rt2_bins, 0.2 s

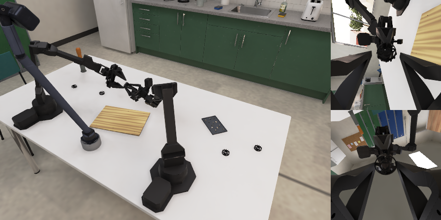R 334 -3 960, 0 97 26, -97 -7 24, 37. L 337 27 964, 0 -97 -25, -23 24 -94, 52. Camera -491 -757 1633, 68 40 -62, 52 -86 0

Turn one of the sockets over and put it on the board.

0 128 128 128 128 128 128 129 129 123 127 128 128 128 52
